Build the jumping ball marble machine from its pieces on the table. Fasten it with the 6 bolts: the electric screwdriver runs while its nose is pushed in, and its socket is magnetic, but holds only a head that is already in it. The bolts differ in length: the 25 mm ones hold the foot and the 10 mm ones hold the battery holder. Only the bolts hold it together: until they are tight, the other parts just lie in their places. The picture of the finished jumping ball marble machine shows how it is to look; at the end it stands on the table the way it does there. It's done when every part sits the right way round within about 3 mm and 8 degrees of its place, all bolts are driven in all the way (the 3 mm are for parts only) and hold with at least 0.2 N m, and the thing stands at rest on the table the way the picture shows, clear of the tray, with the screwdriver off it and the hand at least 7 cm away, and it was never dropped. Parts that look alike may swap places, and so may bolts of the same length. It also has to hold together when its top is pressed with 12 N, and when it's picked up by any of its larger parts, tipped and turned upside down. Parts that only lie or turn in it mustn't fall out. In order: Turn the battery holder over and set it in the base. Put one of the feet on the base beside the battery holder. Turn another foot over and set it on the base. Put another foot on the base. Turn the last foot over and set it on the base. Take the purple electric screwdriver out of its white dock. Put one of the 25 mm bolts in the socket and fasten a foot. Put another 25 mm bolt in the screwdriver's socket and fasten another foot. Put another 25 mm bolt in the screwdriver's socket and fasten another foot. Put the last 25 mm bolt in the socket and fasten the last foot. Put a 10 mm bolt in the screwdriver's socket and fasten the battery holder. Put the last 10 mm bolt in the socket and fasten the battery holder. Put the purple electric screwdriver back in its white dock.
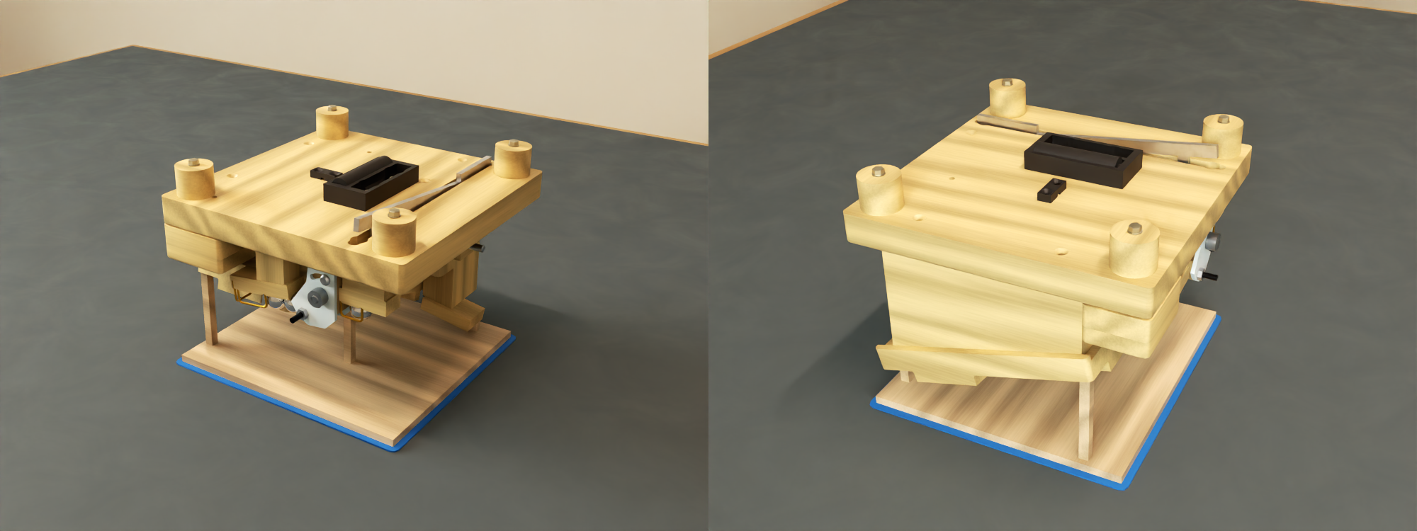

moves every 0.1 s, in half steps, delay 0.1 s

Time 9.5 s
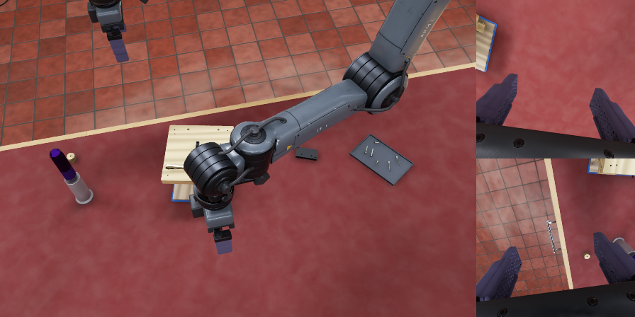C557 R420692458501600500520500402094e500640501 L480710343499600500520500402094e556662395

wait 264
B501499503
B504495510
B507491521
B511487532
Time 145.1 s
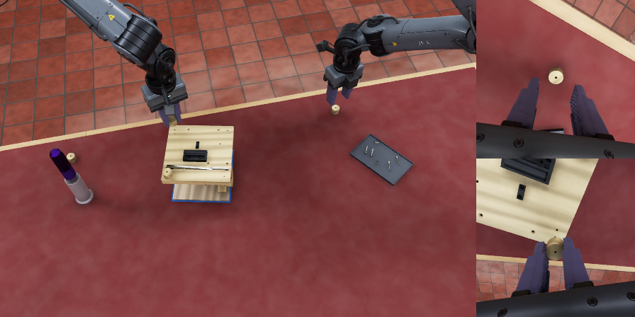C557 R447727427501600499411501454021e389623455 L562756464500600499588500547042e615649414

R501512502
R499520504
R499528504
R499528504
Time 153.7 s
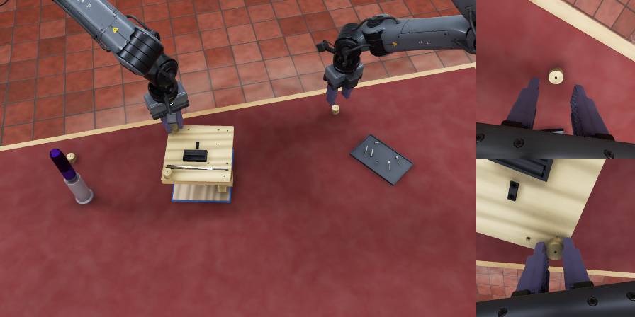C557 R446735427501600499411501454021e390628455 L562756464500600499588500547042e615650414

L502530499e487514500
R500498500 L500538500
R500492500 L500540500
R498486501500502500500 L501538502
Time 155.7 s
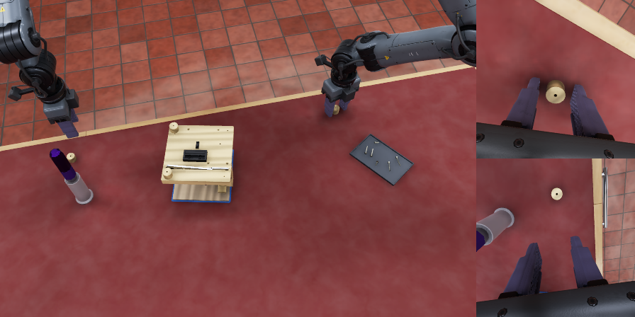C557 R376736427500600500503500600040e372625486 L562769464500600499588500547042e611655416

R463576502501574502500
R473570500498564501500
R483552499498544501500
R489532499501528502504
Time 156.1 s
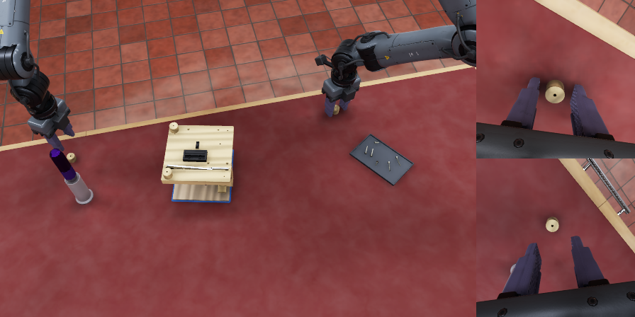C557 R370751427500600500548500587040e377635483 L562769464500600499589500547042e611655416

R495514497
hold
R499500503500500500500
R500500500500500500504
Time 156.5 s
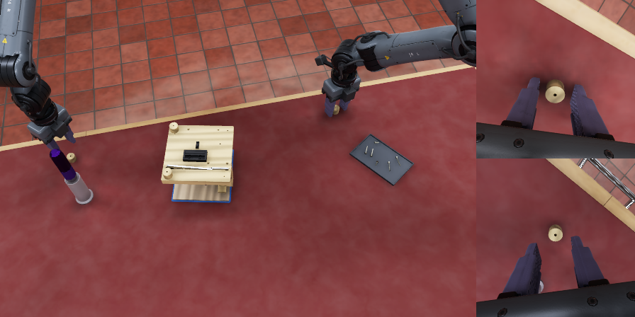C557 R369752427499600500553500585041e378637482 L562769464500600499589500547042e611655416

R500500500500500500497
hold
hold
hold
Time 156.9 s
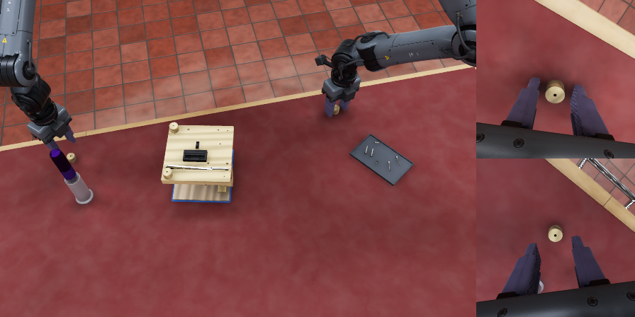C557 R369752427499600500553500584041e378637482 L562769464500600499589500547042e611655416

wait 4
L500500500500500500460
L500500500500500500460
L500500500500500500460
L500500500500500500462
hold
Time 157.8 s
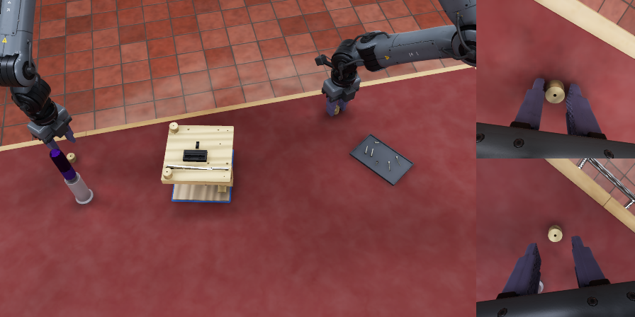C557 R369752427499600500553500585041e378637482 L562769464500600499589500547022e611655416

hold
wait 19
L500496500
L499488498
L497476497500508500500
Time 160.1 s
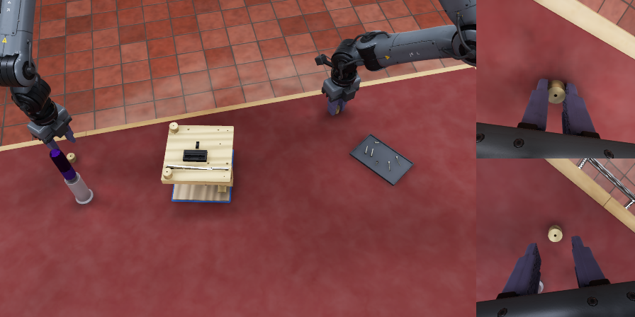C557 R369752427499600500553500585041e378637482 L562767463500600499589500546022e611655416

L490464495500520500500e502486480
L480458490499536498500
L466458486499552498500
L455460483502564499500e478496465
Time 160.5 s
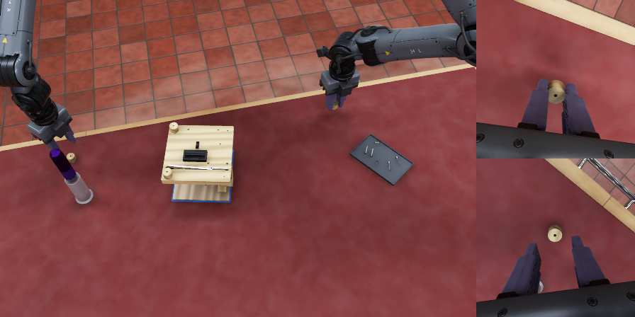C557 R369752427499600500553500585041e378637482 L556758461500600499599500515022e610652411

R500500500 L444464478502572499500
L439468474500576500500
L439472474500578500500e466510480
L443474472500580500500
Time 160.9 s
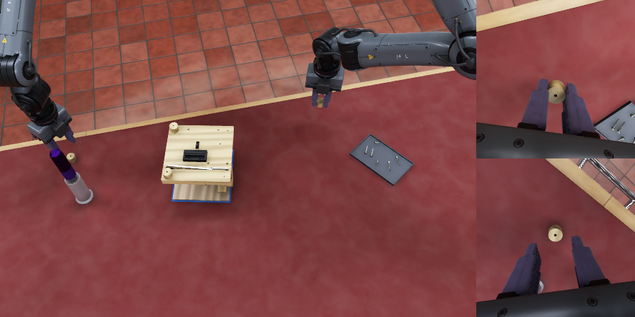C557 R369752427499600500553500585041e378637482 L544751456499600499594500465022e604653405

L444474470500578500500e460524492
L445474474501578497500
L443474474501578497500e436534491
L443476472500578500500
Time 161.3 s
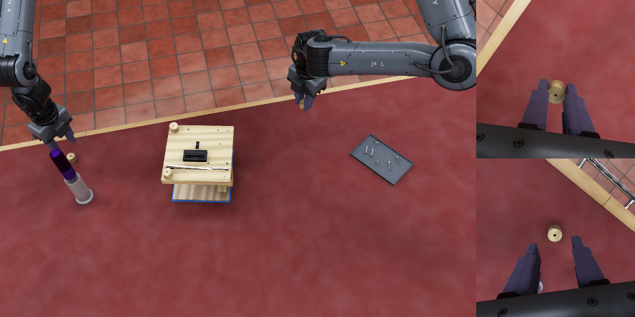C557 R369752427499600500553500585041e378637482 L531745450498600500557501418022e593659403

L443476466499578498500
L443474468499578498500e398500453
L440470471500578500500e377470425
L440472471500578500500e366444418
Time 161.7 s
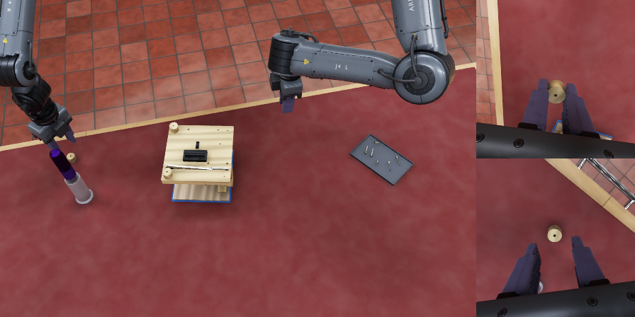C557 R369753427499600500553500585041e378637482 L516738443498600500493500400022e572658392

L443476474501578497500e367428428
L443476474501578497500e386428449
L441474475500578500500e414438467
L441474475500578500500e420436475
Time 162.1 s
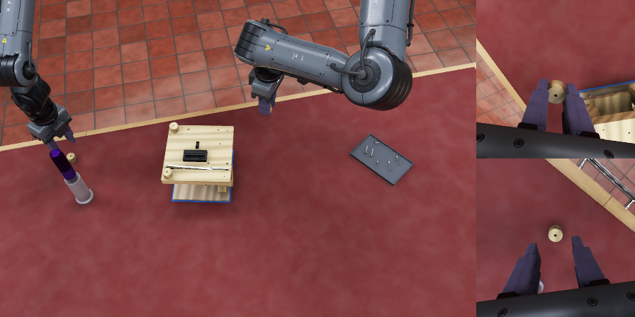C557 R369752427499600500553500585041e378637482 L504734438499600501443500418022e547643380

L438478472500578500500
L437484468500578500500e446454488
L439490469502578499500
L444494470501572502500
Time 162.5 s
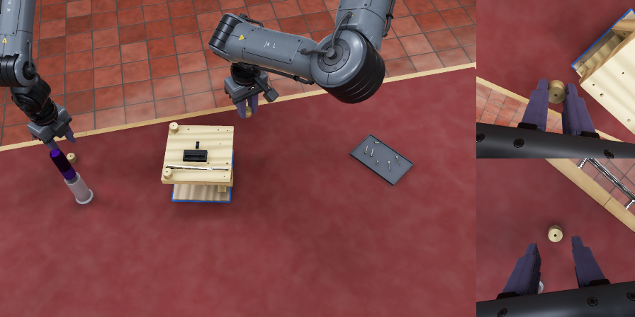C557 R369752427499600500553500585041e378637482 L490730432500600502404501470022e534632378

L449496472501564502500
L462500479500550500500e480490502
L473502488500534500500
L486502496501518502500
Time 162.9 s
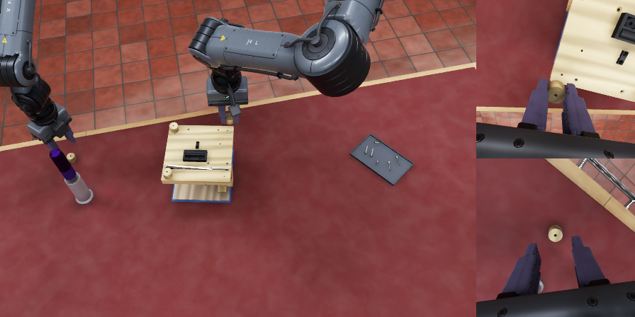C557 R369752427499600500553500585041e378637482 L483730428500600503400500502022e529629378

L495500497
L499500498
hold
R500500500
hold
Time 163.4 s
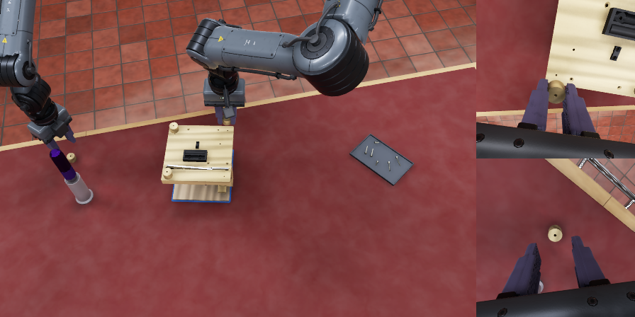C557 R369752427499600500553500585041e378637482 L482730428499600503400499504022e529629378

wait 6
L500504500
L500510500
L501520497
L501526496
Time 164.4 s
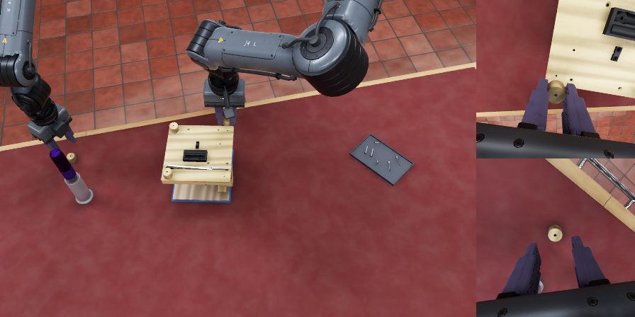C557 R369752427499600500553500585041e378637482 L482732428499600503400499504022e529630379

L501528496
L501526497
L501518497
L500512500
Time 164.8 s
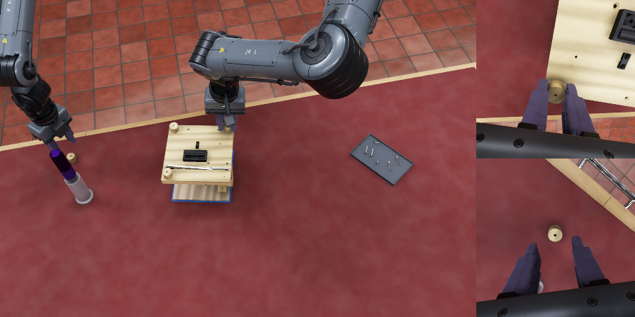C557 R369752427499600500553500585041e378637482 L482737427500600503400499504022e530633380

hold
L500502500
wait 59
R500504500 L500504500499500498514
R500512500 L500504500499500498513
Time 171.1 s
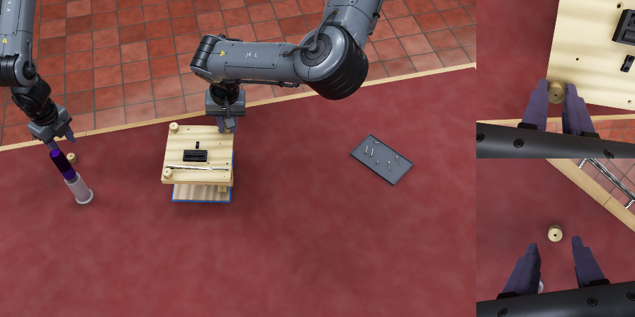C557 R369752427499600500553500585041e378637482 L482738427500600503400499504022e529633380

R500522500
R502536499
R500544500 L500500500
R498542501 L500492500
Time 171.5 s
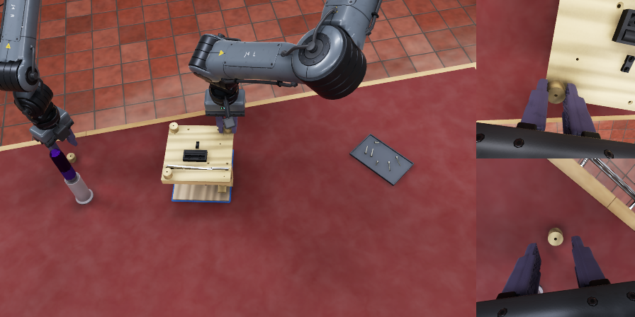C557 R369759427499600500553500585041e382642479 L482739427500600502400500504035e529634380

R499534503 L501480497501498502500
R500522500 L506468487501490504500
R502514499 L515458476504480505500
L522452459508464510500
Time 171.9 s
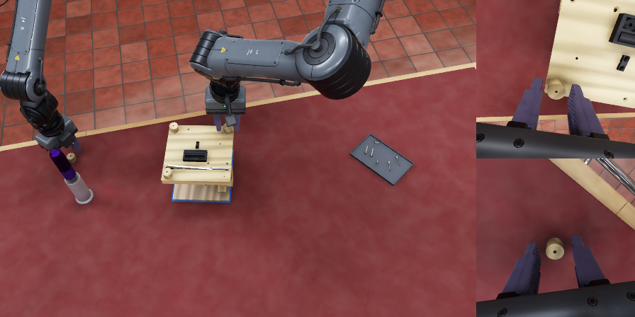C557 R369765427499600500553500585041e386645476 L483733425498600503400498499035e535630377

L528448445511450513500
L538446435515442514500e632462472
L540446430518436515500
L542450428522434516500
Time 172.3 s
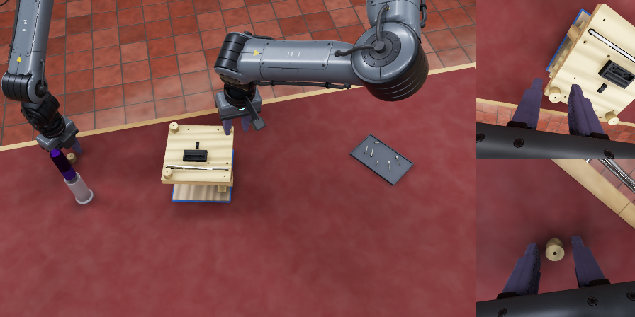C557 R369765427499600500553500585041e387645476 L489721413486599509409491460035e562622370

L542452428525434513500
L542450423527434512500
L540448422529436512500
L545446424530438509500e600462535
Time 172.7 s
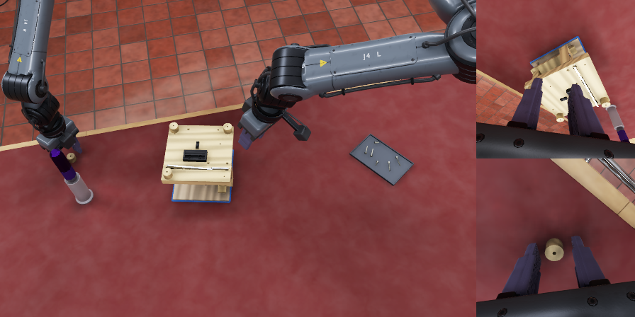C557 R369766427499600500553500585041e387645476 L499708393468593518446497416035e591616375

L544446429532440508500
L536452436532448507500
L529462446527458504500
L519472462520470504500
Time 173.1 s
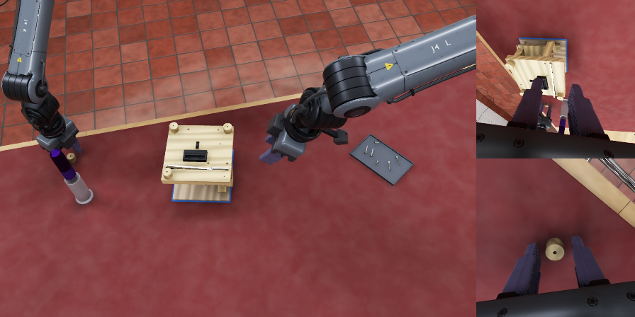C557 R370766427499600500553500585041e387645476 L507698380457587522479514403035e606610382

L512484477513484502500
L506494492504494501500
L501500497500498500500
hold
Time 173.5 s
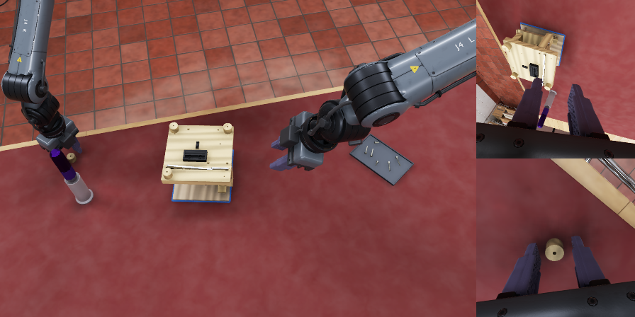C557 R369766427499600500553500585041e387645476 L509695375453585524490522403035e608609383

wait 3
R500500500500500500460
R500500500500500500460
R500500500500500500460
hold
hold
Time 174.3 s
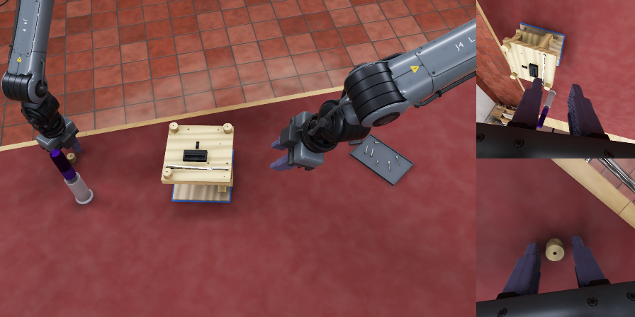C557 R369766427499600500553500585035e387645476 L509696375453585524490522403035e608609383

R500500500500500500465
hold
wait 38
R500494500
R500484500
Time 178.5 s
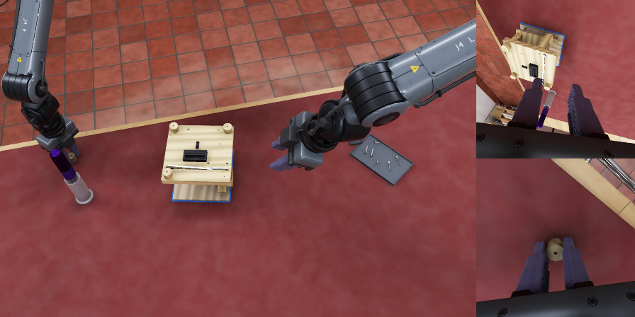C557 R369765427499600500553500585021e386645476 L509696375453585524490522403035e608609383

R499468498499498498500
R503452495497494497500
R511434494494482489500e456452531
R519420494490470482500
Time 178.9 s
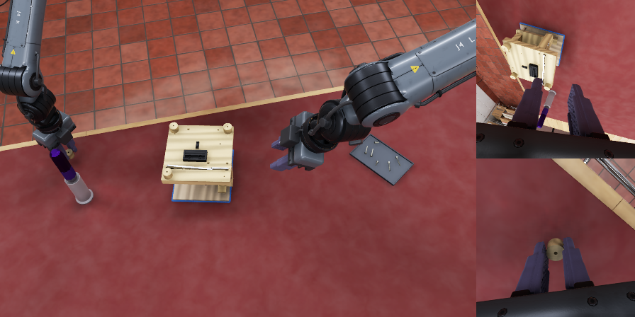C557 R371755426502600498548501588022e379638482 L509696375453585524490522403035e608609383

R525408494484458478500
R535404493479448473500
R546408487472442471500
R559412481465442471500 L500500500
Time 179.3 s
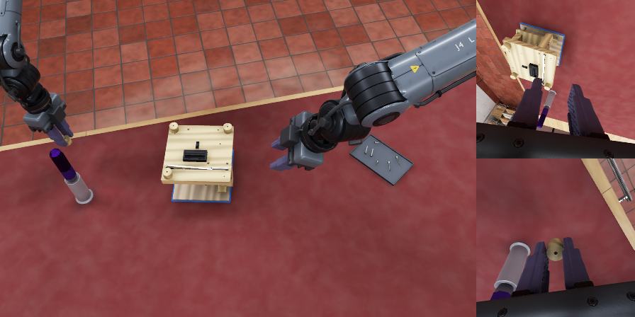C557 R376737425520597488519508598021e371626493 L509696375453585524490522403035e608609383

R571422479462442474500
R581434478461444477500
R588442473455446479500 L492498502502502506500
R590444473451450480500 L484496507504504511505
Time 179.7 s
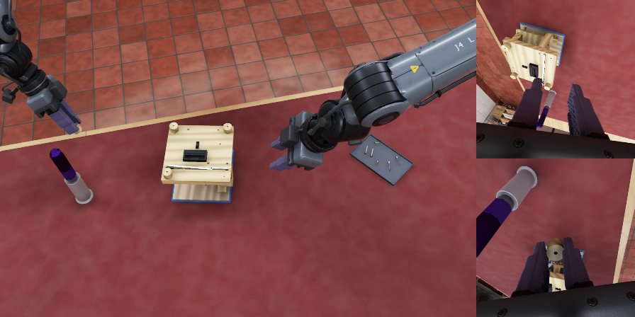C557 R391721420544586475481536591021e368622500 L509695375452585524490522403035e608610383

R593448474450452481500e499498515 L470494516506508523500
R593454474446454482500 L457490522507512535503
R599456474443458485500 L446484528509514546500
R602454477441462486500 L437480533509514554504
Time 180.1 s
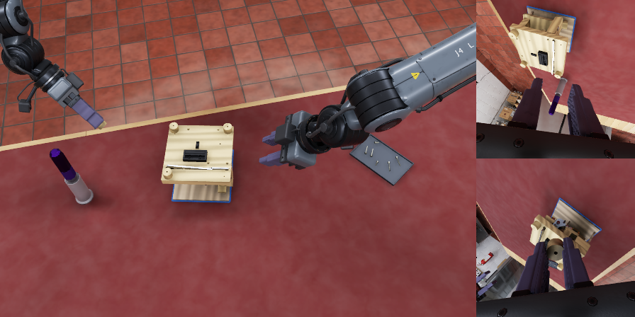C557 R414710413567565463458574553021e368623502 L500693380435568534476523406040e609613385

R599450476439466486500 L433478534508512556500e492530502
R595448475435470488500 L433474534508512556500
R593446476434474490500 L433472534507510559503
R592444478432478491500 L435472534505506559504
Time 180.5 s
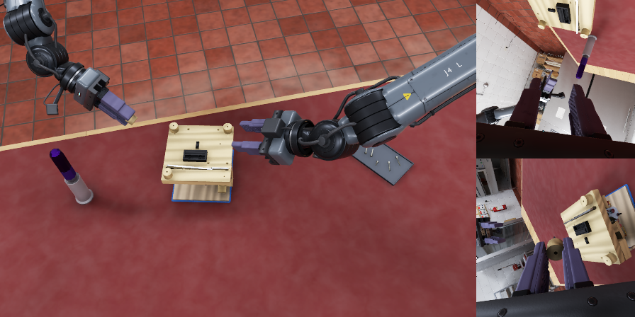C557 R435699408581539456457591501021e370627502 L485687388417534544459514410041e605621385

R593444476432482491500 L442478529505504553500
R593446474432486493500e517534474 L453482524505502547500
R583454477437490493500 L468488517503500535500
R573460485444494495500 L480492511501500523500
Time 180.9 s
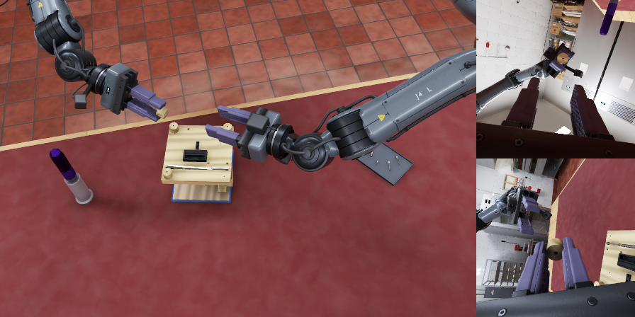C557 R454687402588511453464580452021e374635497 L475683393411503546454502411042e599633386

R553474489461498496500 L491494505
R532486494475500495500
R514494498487500498500
hold
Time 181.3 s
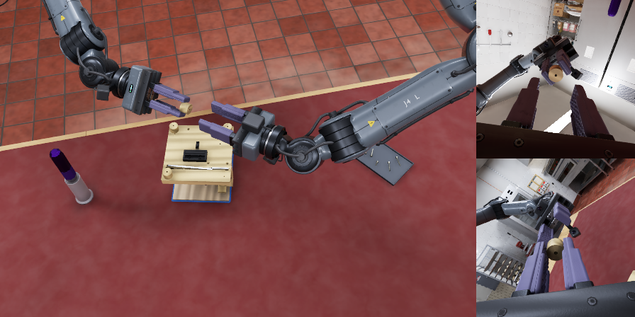C557 R463684400588499453467569436021e376640495 L474682394411499546454500411042e598635386

hold
hold
hold
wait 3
L495502504
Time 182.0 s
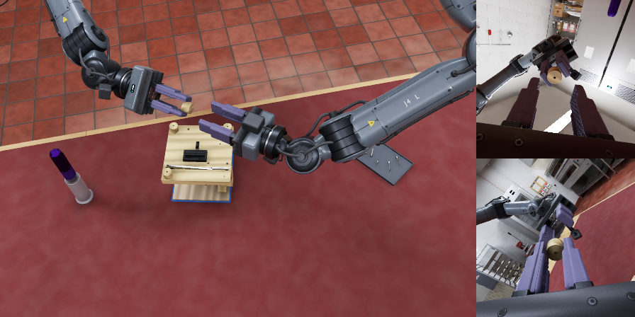C557 R463684400588499453466568435021e376640495 L474682394411499546454500411042e598635386

L490502508
L480502511e485502492
L475502514
L471500514
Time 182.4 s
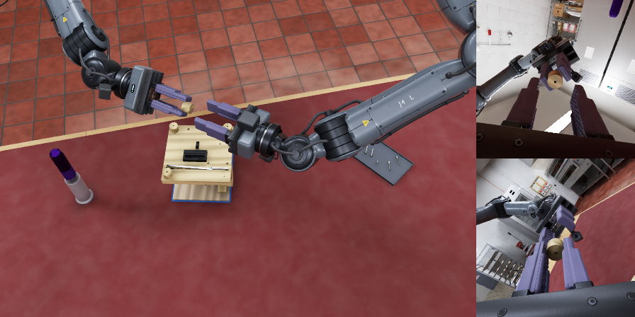C557 R463684400588499453466568435021e376639495 L470682396411499546454500411042e595636385

L471502514
L477502512
L482500510
L489500506
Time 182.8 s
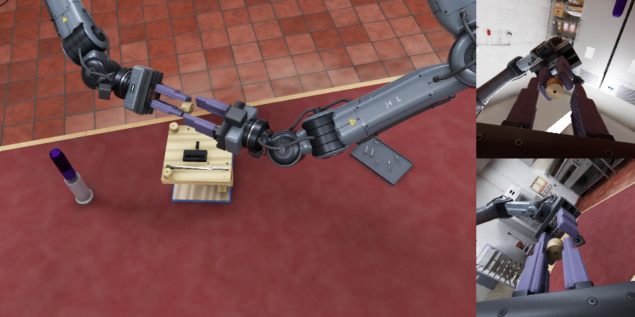C557 R463684400588499453466568435021e376639495 L465683399411499546454500411042e592638385

L494500502
hold
L500500500499500498460
L500500500499500498460
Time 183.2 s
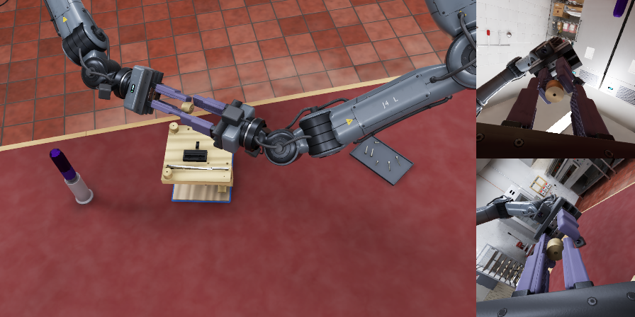C557 R463684400588499453466568435021e376639495 L464683399411499546454500411042e591638384

L500498500500500500460
hold
L501500502500500500466
hold
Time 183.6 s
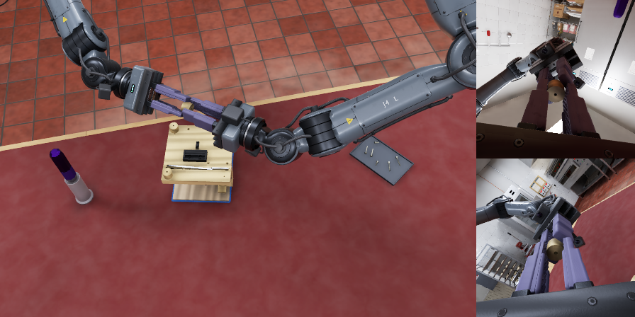C557 R463684400588499453466568435021e376639495 L465682399411499546454500411022e592638384

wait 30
R500500500500500500516
hold
hold
hold
hold
hold
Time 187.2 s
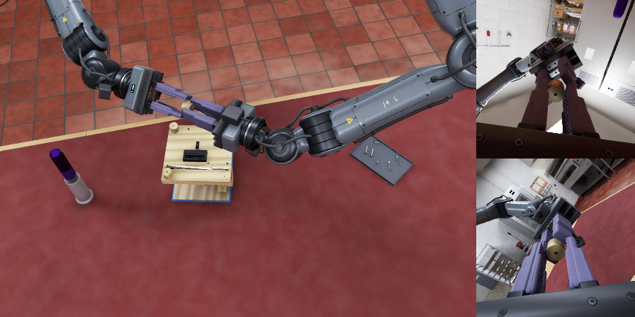C557 R463684400588499453466568435037e376639495 L465683399411499546454500411022e592638384

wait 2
R498500501
R492500502
R481500506
R468502512
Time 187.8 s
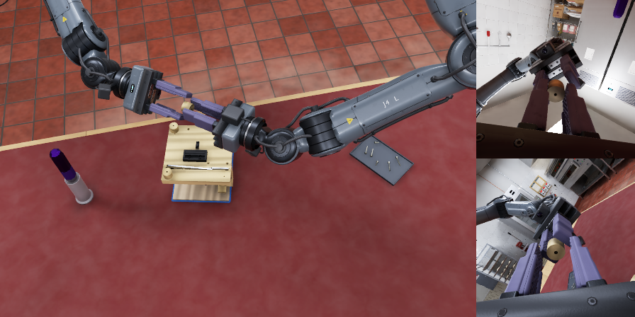C557 R462684401588499453466568435037e376639496 L465683399411499546454500411022e592638384

R455504517503500503504 L501500497
R440508515510500511500 L509502495
R425516508519500521500 L515506493493502498500
R415528498530502532500 L518516492483502493500
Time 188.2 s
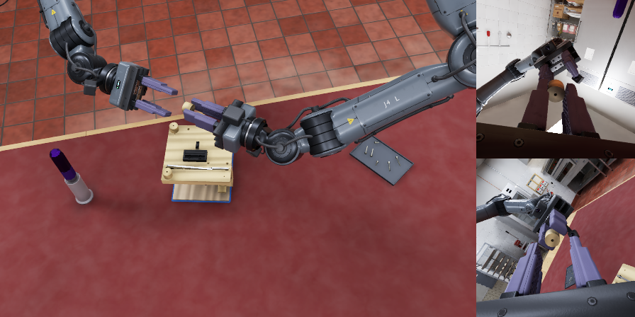C557 R450685404588507453462570439037e372632501 L466683399411500546454500411022e593637384

R409536492537504543505 L518528490472502484500
R406540489541504550500 L518542490459504478500
R403540487542506552503 L515552489447508473500
R402540484543508553500 L513556489442512471500
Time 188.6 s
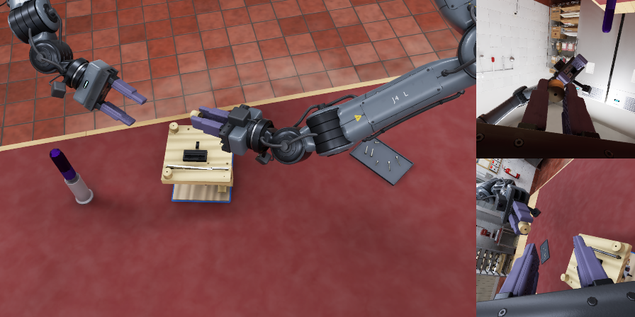C557 R430692402578547458438568461048e368619498 L470690397414523545451483415022e593629381

R401540482543510555504e502448434 L512558492443516466500
R397540481541512556500 L513560494445520465500e458462467
R396536484539512557504 L513558494445524465500
R394534486538514557500 L515558493448528462500
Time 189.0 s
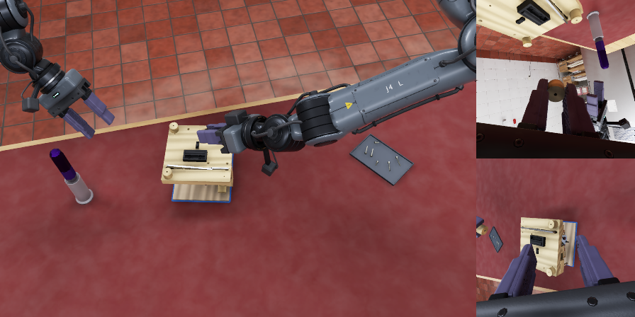C557 R405701399544587476410542488056e369609482 L472705396432564536431462438022e585622374

R399528487535514556500 L518556490452530461500
R412524489531514551500 L517554488453534460500
R432518491524510541503 L518552490455536460500
R454514494516506529500 L516552493459536459500e382478486
